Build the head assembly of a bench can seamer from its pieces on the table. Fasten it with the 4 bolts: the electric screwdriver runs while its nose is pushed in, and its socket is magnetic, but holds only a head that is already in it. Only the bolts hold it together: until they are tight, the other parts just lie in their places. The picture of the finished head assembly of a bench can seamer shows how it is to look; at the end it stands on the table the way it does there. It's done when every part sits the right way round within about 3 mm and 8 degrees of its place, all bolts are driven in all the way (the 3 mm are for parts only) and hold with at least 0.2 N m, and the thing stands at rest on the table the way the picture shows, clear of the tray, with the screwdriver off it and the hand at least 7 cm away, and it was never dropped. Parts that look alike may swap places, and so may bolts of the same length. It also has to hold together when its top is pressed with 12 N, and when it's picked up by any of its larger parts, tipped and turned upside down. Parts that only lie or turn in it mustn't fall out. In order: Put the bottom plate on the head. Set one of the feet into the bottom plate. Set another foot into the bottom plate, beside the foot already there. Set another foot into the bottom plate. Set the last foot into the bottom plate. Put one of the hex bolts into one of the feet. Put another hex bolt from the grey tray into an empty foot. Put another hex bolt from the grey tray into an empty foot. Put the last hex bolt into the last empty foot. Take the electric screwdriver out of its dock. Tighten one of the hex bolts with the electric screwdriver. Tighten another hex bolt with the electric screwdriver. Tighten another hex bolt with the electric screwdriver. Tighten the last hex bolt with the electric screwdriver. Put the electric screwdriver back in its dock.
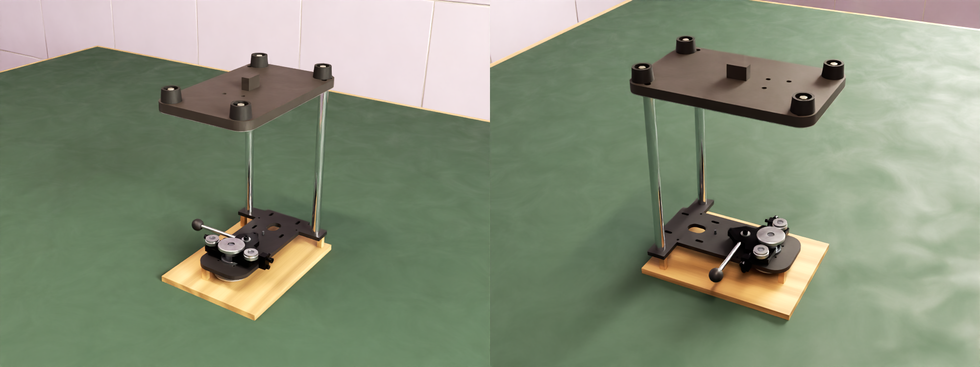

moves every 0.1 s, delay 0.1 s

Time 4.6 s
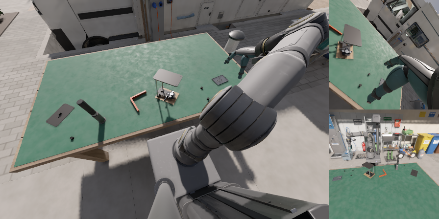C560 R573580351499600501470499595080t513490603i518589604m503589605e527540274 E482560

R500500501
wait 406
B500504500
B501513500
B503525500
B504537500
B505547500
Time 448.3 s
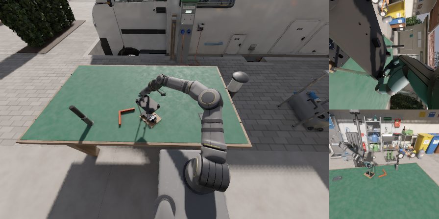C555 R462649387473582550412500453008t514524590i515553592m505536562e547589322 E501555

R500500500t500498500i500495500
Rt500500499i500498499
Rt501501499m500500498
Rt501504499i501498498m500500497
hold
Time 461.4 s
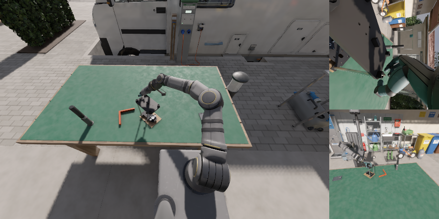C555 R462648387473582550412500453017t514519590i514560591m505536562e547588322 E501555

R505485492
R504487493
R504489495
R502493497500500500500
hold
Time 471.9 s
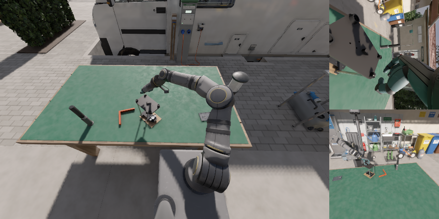C555 R469637383479586547408499461008t515525590i515555591m505536562e552579317 E501555

R539499495484518494500t501512495i502488494
R539506495483519495500t501512494i502488494m500500497
R539512495483519496500t502510496i502491496m500500497
R539515495483520497500t501507498i501495499
R539517495484520497500t501507498i501494499m500500497
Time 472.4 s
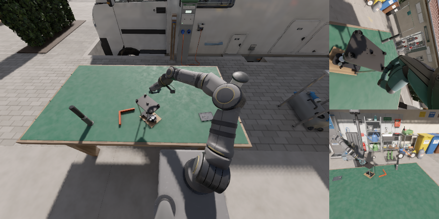C555 R484639380495595530401500485000t515535586i517545587m505537558e555572311 E501555

R539518495484520498500i501493498
R538517495485520499500t499495503i499504504m500500505
R536516496486520500500m500500505
R532514496489521500500i499505503m500500505
R528514497492523500500t500497501m500500503
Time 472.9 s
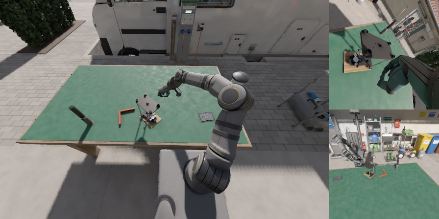C555 R499645378502599511401501512000t515532590i516547591m505536560e558570309 E501555

R525512497496524500500m500500502
R522511497498524500500
R521510496499525500500
R521510497499525500500
R521510497499525500500
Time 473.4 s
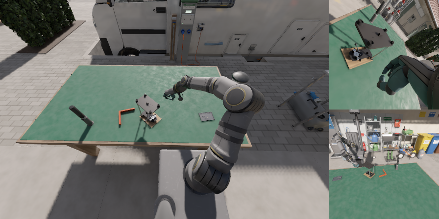C555 R507648374504600504409502541000t515530590i515549592m505536562e560563303 E501555

R522511497500525500500
R521511497500525500500
R521510497500525500500
R521510497499525500500
R521510496499525500500
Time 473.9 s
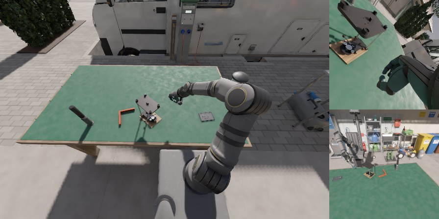C555 R515652373505600502428502569000t515530590i515549592m505536563e558558298 E501555

R521510496499525500500
R521510496500525500500
R521510496500524500500
R521511496500525500500
R522510496500525500500
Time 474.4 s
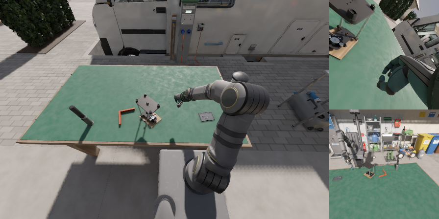C555 R524659373505600499456503590000t515530590i515549592m505536563e552557297 E501555

R521510496499525500500
R522509497499525500500
R522509497499525500500
R523509498500525499500
R523509498500525499500
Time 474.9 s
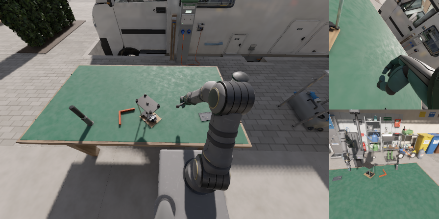C555 R532663372503600496488504599000t515530590i515549592m505536563e542556297 E501555

R522510497500525500500
R522510497500525500500
R522510496500525500500
R522510497500525500500
R521510497500525500500
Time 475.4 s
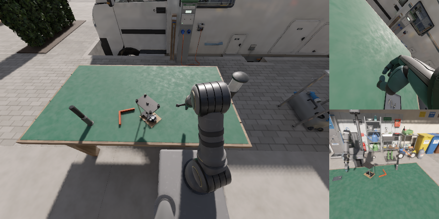C555 R541667371501600495522504598000t515530590i515549592m505536563e530557298 E501555

R521510497500525500500
R521510497500525499500
R521509496500525499500
R521509497500525500500
R521509498500525500500
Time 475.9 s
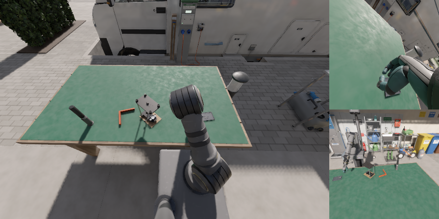C555 R549671369500600495553505585000t515530590i515549592m505536563e515564301 E501555

R521509499501525500500
R521509498501525500500
R521508498501525500500
R522508497500524500500
R521509497500524500500e478540506
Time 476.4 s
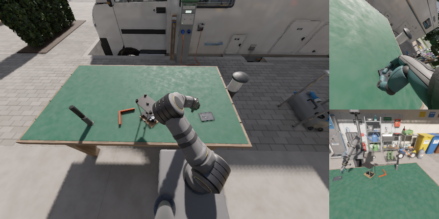C555 R556674368497600496578505562000t515530590i515549592m505536563e502576303 E501555

R521510496500525500500
R520511496500525500500
R521511496500525500500
R522511496500525500500
R522511495500525500500
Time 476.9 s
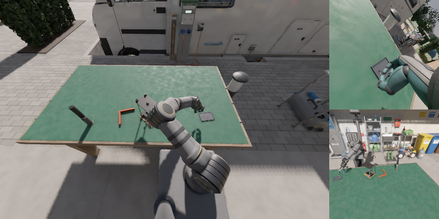C555 R564678367495600497594506534000t515530590i515549592m505536563e496591306 E501555

R522511496501525500500
R521511496501525500500
R521510496500525500500
R522510496500525500500
R522510496500525500500
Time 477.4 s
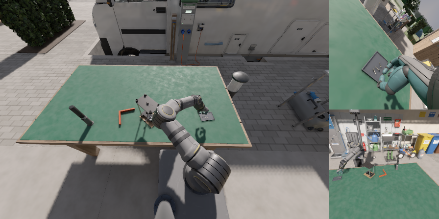C555 R572682365494600500600506500000t515530590i515549592m505536563e498602311 E501555

R522510496501525500500
R521510496501525500500
R521510496501525501500
R521511496500524501500
R521512496500523500500
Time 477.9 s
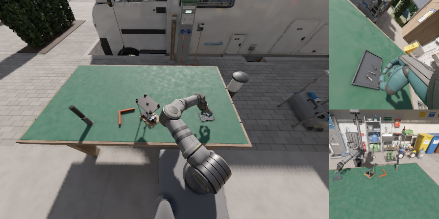C555 R580687364494600503594507467000t515530590i515549592m505536563e505609316 E501555

R519512496500520500500e522517510
R515512497501516500500
R510510498501511500500
R506509499500507500500
R503505499
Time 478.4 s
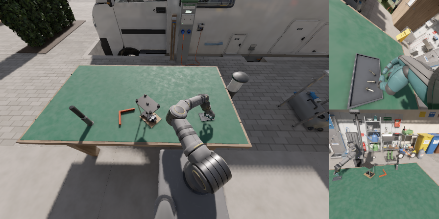C555 R585689362494600504585507448000t515530590i515549592m505536563e513613318 E501555

hold
hold
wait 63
R501501501
R502503503
R503506505
